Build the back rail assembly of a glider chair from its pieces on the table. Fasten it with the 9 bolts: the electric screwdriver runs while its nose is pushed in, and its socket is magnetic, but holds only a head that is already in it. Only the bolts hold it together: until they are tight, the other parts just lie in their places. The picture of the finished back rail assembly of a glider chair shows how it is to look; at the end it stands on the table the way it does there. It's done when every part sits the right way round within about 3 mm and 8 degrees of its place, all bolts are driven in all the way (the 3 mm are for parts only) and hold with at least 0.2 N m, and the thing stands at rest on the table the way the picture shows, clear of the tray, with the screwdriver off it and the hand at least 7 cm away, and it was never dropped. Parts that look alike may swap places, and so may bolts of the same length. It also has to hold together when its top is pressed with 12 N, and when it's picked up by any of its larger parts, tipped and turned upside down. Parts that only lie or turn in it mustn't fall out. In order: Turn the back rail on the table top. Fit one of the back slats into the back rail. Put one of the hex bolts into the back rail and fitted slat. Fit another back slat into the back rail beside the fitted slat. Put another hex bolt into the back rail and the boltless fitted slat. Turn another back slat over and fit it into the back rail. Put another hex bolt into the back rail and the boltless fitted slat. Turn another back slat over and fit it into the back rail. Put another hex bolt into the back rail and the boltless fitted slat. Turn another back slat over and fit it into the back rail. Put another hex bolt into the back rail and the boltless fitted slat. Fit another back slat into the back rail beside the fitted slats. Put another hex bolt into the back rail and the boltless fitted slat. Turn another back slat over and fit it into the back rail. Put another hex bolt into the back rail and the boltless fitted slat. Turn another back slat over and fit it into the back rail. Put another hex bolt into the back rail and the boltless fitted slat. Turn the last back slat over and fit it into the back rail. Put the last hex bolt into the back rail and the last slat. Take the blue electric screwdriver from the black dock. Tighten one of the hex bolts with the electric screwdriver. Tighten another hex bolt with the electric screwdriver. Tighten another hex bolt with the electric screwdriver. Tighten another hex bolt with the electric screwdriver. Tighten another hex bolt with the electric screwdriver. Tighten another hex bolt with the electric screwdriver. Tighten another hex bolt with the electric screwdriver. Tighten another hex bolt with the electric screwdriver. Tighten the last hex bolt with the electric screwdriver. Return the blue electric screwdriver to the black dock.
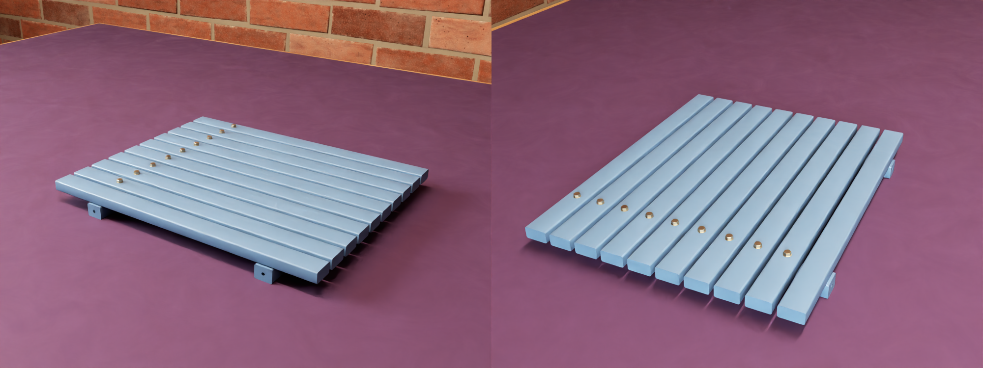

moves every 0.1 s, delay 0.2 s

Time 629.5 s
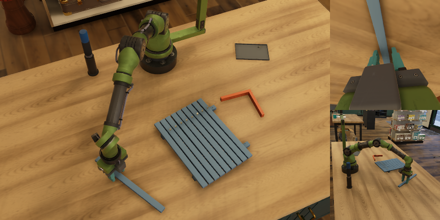C555 R452787385500600500437500422038e470702456

R500499500500501500497
hold
R500500500
R500500500500499500497
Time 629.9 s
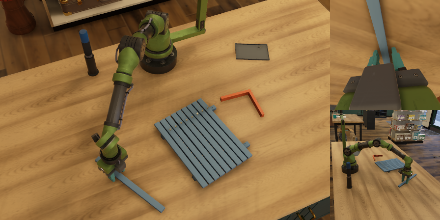C555 R452787385500600500437500423037e470702456

hold
R500500500500500500497
hold
R500500500500500500497
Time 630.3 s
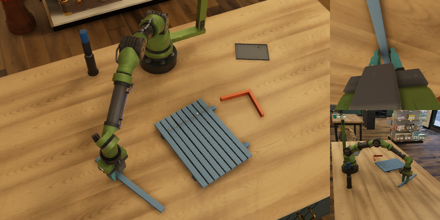C555 R452787385500600500437500422029e470702456

hold
R500500500500500500497
hold
R500500500500500500497
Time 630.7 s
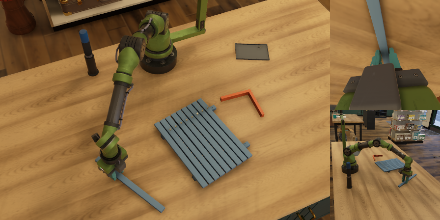C555 R452787385500600500437500422023e470702456

hold
R500500500500500500497
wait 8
R500498500
R500495500
R500489500
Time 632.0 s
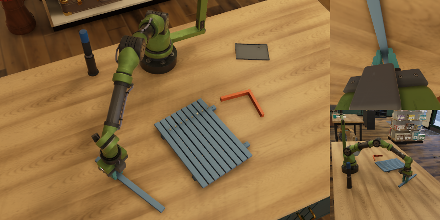C555 R452787385500600500437500422021e470701456

R501481500
R503476501
R506475504500501500500
R512476509499502501500
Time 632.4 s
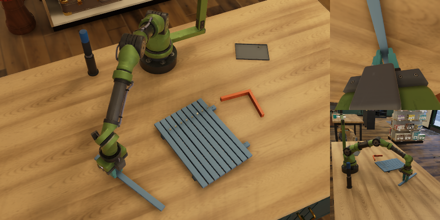C555 R453781385500600500437500422021e471698458

R521481514498502501500
R529487519498502501500
R536490523498503502500
R540493525498504503500
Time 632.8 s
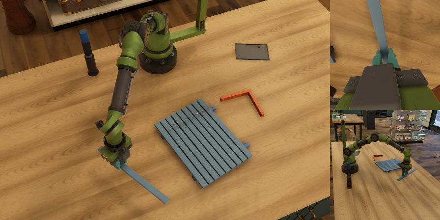C555 R460772390499600498435497424021e477686465

R541496526497504503500
R540498527497504502500
R540499527498504502500
R541500527498504502500
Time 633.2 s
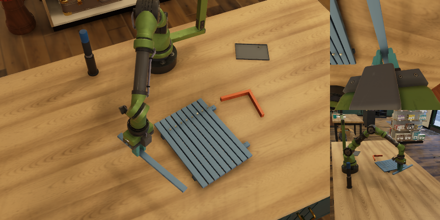C555 R478769402494600493431491428021e487674475

R541499526498504502500
R540499526498503503500
R541500527497503503500
R542501527497504502500
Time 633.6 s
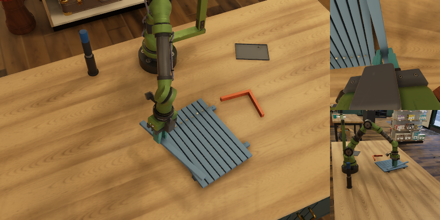C555 R496769414490599490427486433021e496668485

R542501526498504502500
R542501525498504503500
R542501526498504503500
R542502527498504502500
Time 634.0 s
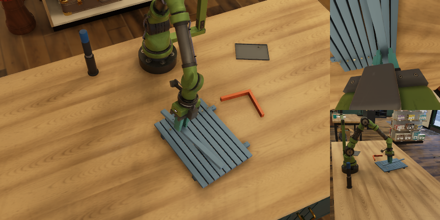C555 R514769426485598487424480438021e504665492

R543502527498504502500
R542503526498504503500
R539505526498504503500
R533508523498503502500
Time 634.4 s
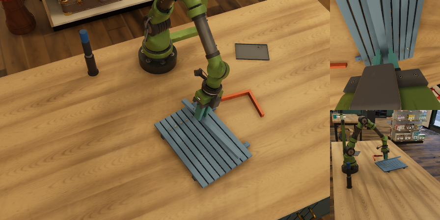C555 R533770438479597485422474443021e512666496

R525510517498502501500
R517511511499501501500
R509509504
R503506500
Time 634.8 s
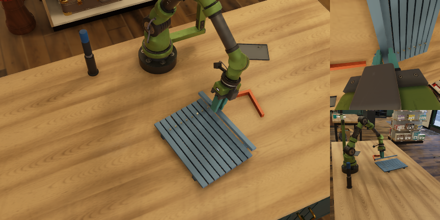C555 R546774447475595483420470448021e519668497

hold
hold
hold
hold
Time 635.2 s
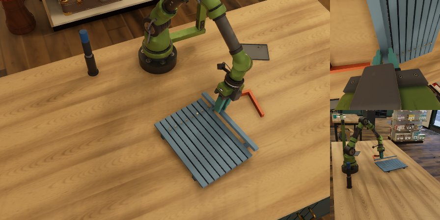C555 R548776447475595483421470447021e520669497

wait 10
R501502500
R502506501
R503510502
R504511502
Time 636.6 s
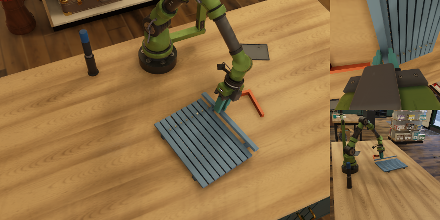C555 R548777447475595483420470448021e521670496

R503510501
R502507501
R501504500
R500502500
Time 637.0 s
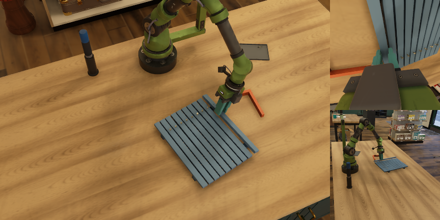C555 R549782448475595483421470447021e523672495

R499501500
R499501500
R499502500
hold
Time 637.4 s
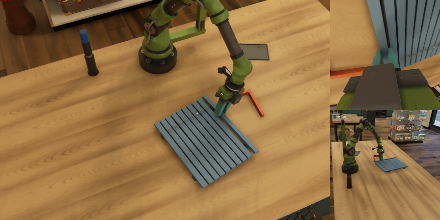C555 R549783448475595483421470447021e524672495

R500501500500500500507
hold
hold
hold
hold
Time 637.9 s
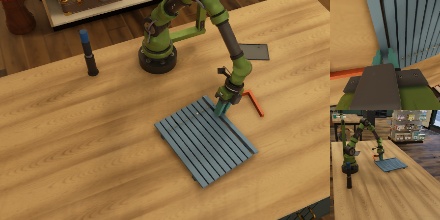C555 R549783448475595483420470448025e524672494

hold
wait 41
R500498500
R500494500500500500483
R503490502499498499500
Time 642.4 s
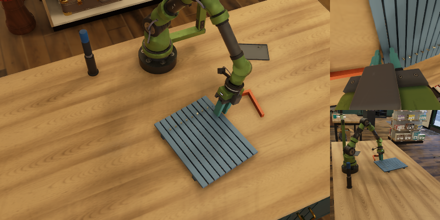C555 R549783448475595483420470448028e524672494

R506486506498495497500
R512485512497488494500
R519486517496482491500
R524490523495477488500
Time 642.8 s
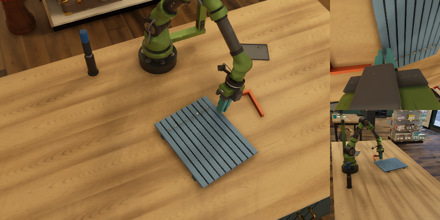C555 R551778450479596479423471443011e520668499

R527494528496473485500
R528496532497471484500
R527497534498471484500
R527497537501471484500
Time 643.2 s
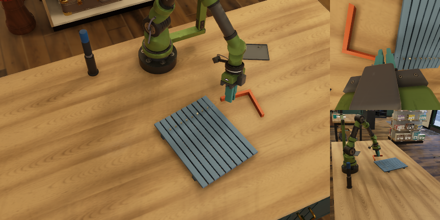C555 R562774461509595471444480419011e511662507

R528498539502472485500
R529499540503474486500
R528500541504475487500
R527498541504478488500
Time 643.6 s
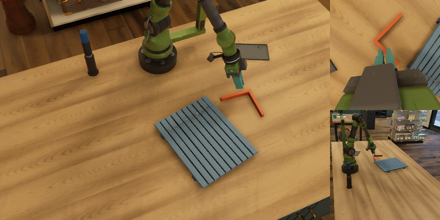C555 R574773478541589482480489403011e505661505

R526498542504481490500
R525500543504483492500
R524501544504485493500
R522502545504488495500
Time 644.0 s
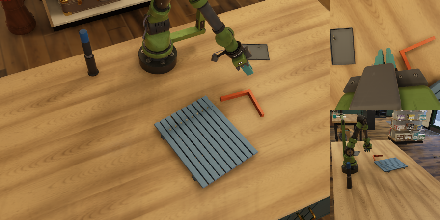C555 R586772496558581503511495401011e505665494

R521502545503491496500
R520502545502493497500
R519502545502494498500
R517503544502496498500
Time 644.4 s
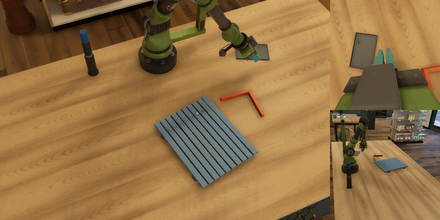C555 R596773516562576517528499404011e516667496

R515506542501497499500
R512508536
R508509528500499499500
R505509518
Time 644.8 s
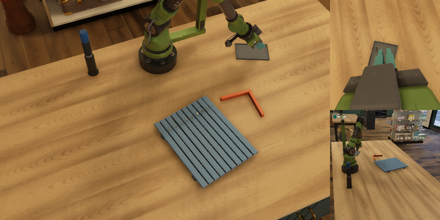C555 R603775535562575522534500406011e527669507

R502507508
R501504502
hold
hold
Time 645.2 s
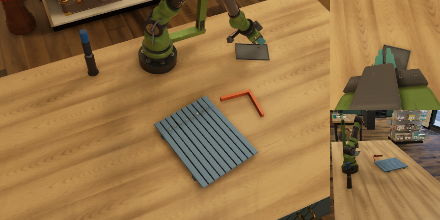C555 R605779542563574522534499406011e531671511

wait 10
R500501501
R499505501
R499509501
R500512501
